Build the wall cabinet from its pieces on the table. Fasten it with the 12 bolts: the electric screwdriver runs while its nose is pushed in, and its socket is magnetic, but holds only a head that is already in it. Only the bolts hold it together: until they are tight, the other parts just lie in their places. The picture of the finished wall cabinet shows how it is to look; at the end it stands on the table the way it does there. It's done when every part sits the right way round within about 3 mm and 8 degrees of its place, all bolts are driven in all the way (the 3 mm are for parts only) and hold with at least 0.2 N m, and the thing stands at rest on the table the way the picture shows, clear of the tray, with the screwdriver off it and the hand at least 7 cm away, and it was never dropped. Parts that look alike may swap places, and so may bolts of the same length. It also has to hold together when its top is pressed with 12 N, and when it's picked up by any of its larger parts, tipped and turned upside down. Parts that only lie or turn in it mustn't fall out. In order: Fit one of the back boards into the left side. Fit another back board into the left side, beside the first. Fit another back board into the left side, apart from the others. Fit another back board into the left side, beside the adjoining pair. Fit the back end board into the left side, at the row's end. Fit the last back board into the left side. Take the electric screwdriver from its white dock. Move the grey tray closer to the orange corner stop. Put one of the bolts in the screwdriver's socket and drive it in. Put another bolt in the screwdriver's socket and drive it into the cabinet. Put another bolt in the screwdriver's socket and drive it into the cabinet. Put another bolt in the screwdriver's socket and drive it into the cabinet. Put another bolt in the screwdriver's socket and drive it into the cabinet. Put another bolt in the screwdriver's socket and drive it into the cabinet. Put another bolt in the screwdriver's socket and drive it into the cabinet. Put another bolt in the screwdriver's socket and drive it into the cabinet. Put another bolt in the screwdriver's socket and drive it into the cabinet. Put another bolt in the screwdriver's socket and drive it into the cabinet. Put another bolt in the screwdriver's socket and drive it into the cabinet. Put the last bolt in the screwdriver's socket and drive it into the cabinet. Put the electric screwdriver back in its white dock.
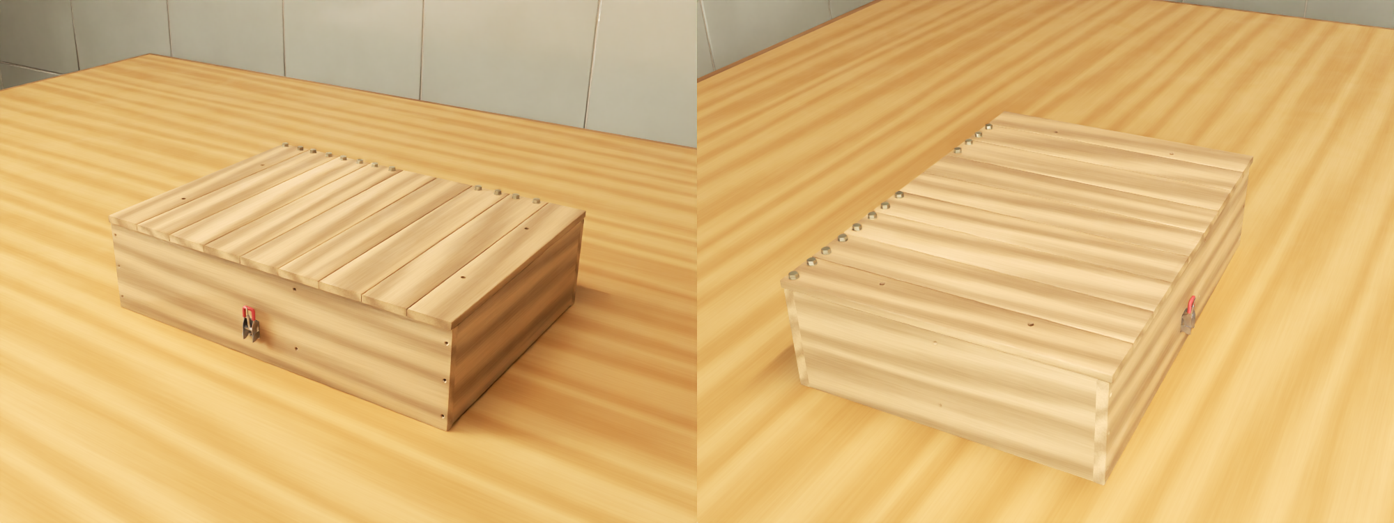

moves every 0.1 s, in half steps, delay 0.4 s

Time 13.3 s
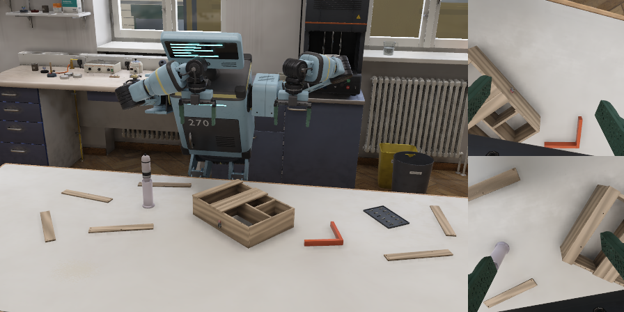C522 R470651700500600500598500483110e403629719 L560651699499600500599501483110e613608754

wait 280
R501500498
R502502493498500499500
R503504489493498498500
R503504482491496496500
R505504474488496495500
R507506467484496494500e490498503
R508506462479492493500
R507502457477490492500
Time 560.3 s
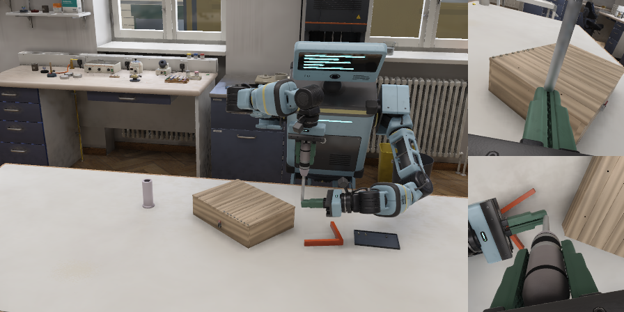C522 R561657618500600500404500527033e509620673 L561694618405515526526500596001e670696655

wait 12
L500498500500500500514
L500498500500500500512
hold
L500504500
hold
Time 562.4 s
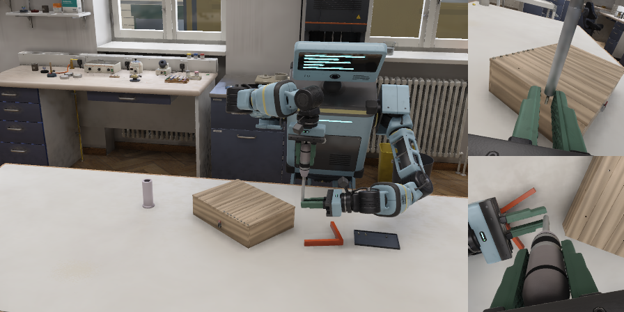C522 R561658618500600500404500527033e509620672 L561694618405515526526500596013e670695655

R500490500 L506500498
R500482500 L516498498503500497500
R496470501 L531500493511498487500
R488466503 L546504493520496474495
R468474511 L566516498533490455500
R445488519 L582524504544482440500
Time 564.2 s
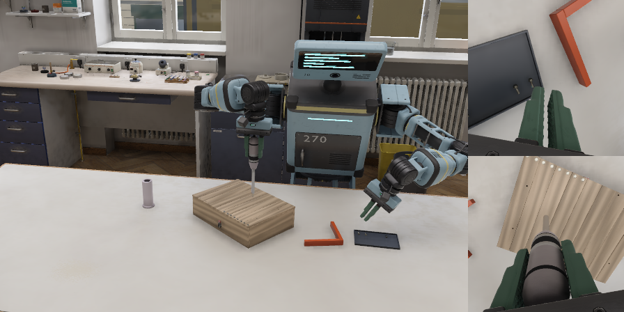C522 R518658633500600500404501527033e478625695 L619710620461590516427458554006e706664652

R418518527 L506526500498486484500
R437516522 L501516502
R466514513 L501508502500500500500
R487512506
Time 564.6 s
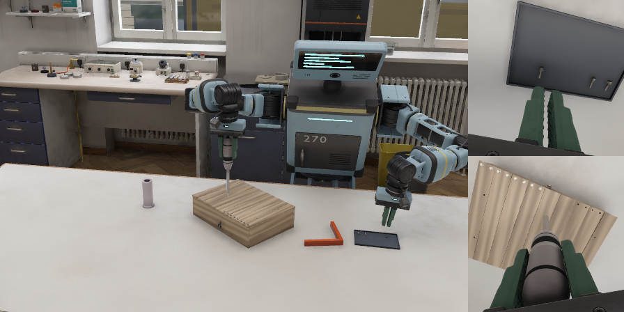C522 R496661640501600500404501527033e468630708 L636717621494599508402493517006e708660652

R496510501
R500506500
hold
hold
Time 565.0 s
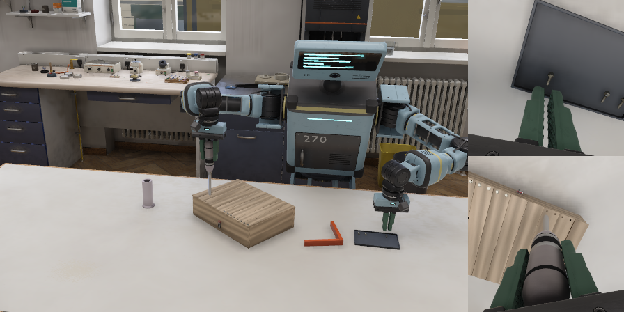C522 R482665645501600500404501527033e464633716 L637721621501600507401500510006e706661651

hold
hold
hold
hold
hold
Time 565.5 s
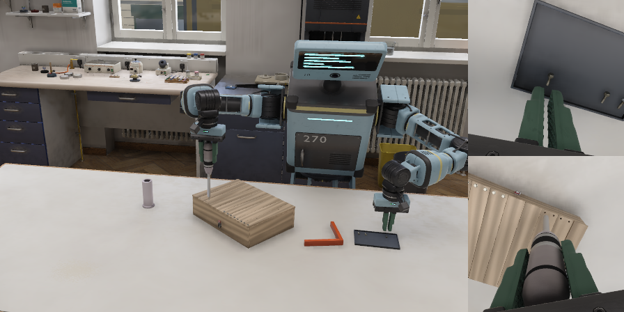C522 R482667645500600500404500527033e464634716 L637721621500600507401500510006e706661651

hold
hold
hold
hold
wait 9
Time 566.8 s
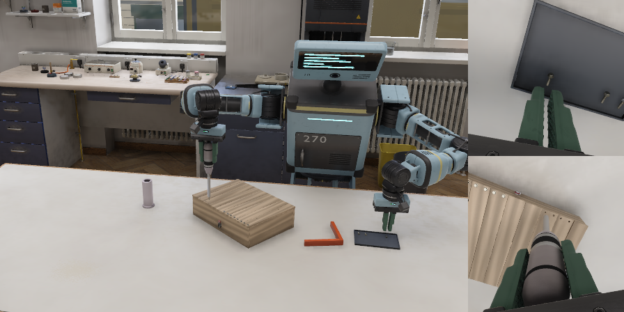C522 R482667645500600500404500527033e464634716 L637721621500600507401500510006e706661651

hold
hold
hold
hold
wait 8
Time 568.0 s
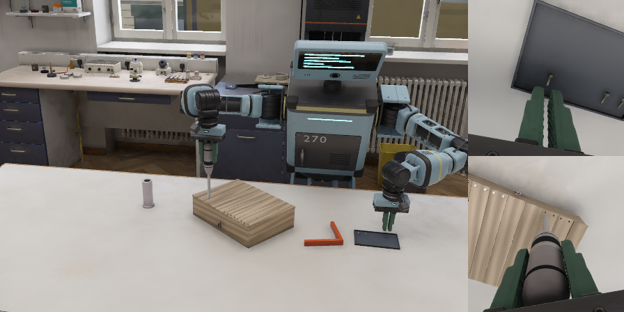C522 R482667645500600500404500527033e464634716 L637721621500600507401500510006e706661651

hold
hold
hold
hold
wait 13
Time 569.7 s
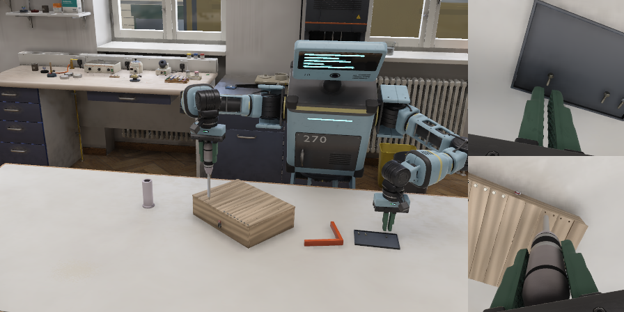C522 R482667645500600500404500527033e464634716 L637721621500600507401500510006e706661651

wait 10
L500502500
R499506498 L498514499500504500500
R498514494 L497530497502510499500
R498516494 L498528499502508499500
R501514496 L498516501500504500500
R502512499 L500508500
R500516500
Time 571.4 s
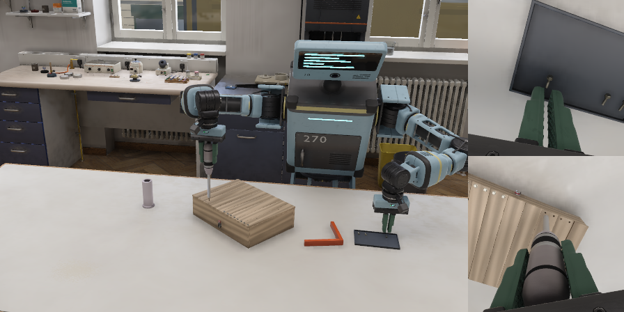C522 R482668645500600500404500527033e464634716 L637723621501600507401500512006e705662651

R500520500 L499502498
R500522500 L499502498500500500497
hold
R499524498
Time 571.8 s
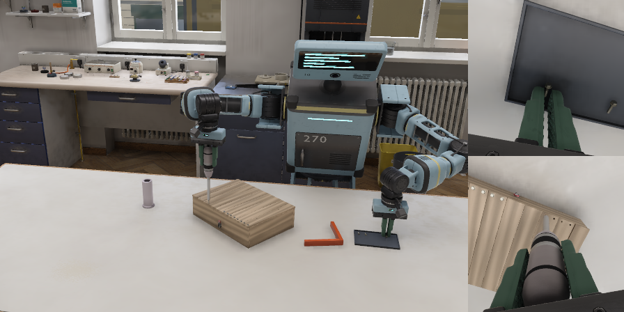C522 R482670644500600500404500527033e464635716 L637726621501600507401500515006e704664651

R499522498
L499502498500500500497
hold
hold
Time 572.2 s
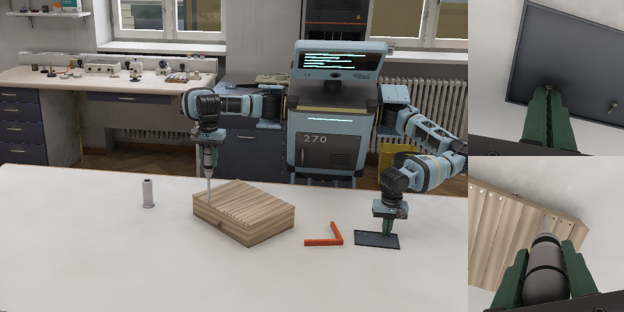C522 R482671644499600500404499527032e464635716 L637726621501600507401500515002e704664651

hold
R498518499
hold
hold
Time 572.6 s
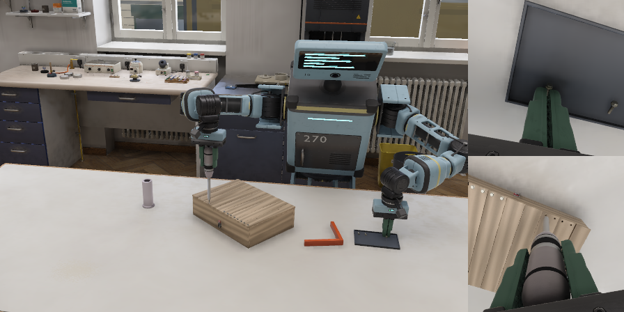C522 R482671644500600500404500527033e464636716 L637726621501600507401500515002e704664651

hold
hold
R498512501
R498500501
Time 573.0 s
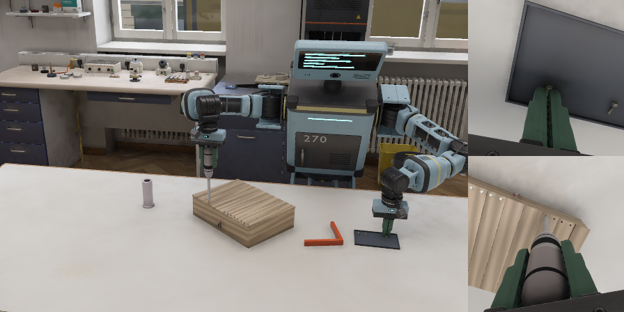C522 R482671644500600500404500527033e464636716 L637726621501600507401500515002e704664651

R499486498
R499478498
R500476500
R502484506
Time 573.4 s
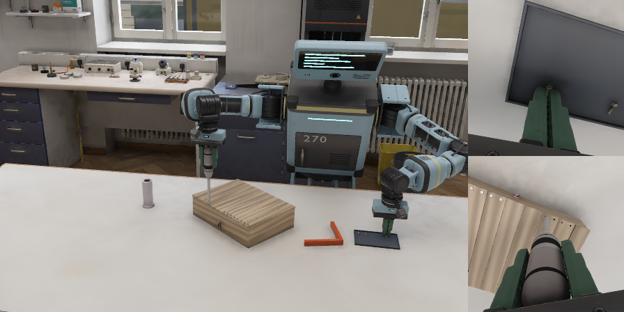C522 R482671644500600500404500527033e464636716 L637726621501600507401500515002e705664651

R502494508
R501498504
hold
hold
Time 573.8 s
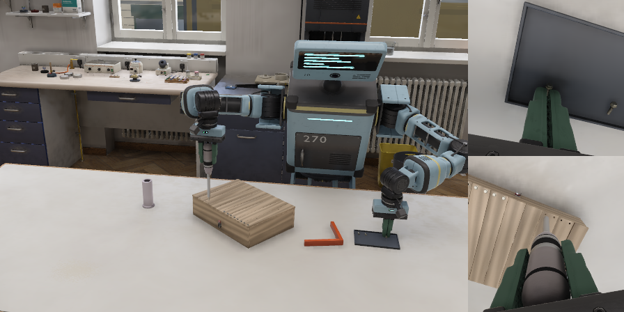C522 R482667644500600500404501527033e464635715 L637726621501600507401500515002e705664651

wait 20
R500502500
R500506500498500501500
hold
hold
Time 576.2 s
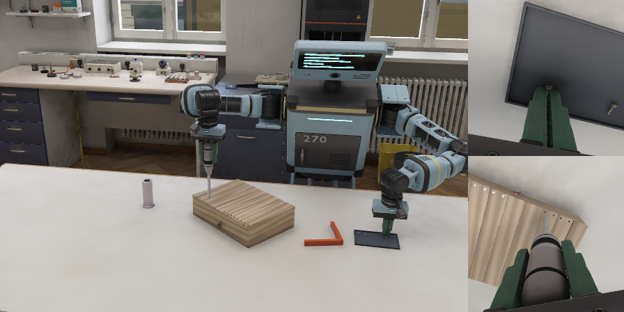C522 R482667645500600500404500527033e464635716 L637726621501600507401500515002e705664651

hold
hold
hold
hold
